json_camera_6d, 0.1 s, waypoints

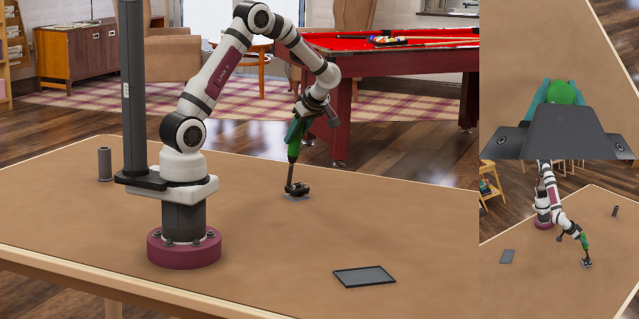R 148 -60 2027, -30 60 74, 81 -25 53, 32. Camera 701, 1 -96 -28
{"arm": {"position": [0.148, -0.060, 2.027], "rotation": [-0.501, -0.758, 0.418, 0.813, -0.246, 0.527], "gripper": 0.032}}

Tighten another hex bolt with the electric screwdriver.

{"arm": {"position": [0.152, -0.048, 2.017], "rotation": [-0.493, -0.780, 0.385, 0.815, -0.258, 0.519], "gripper": 0.000}}
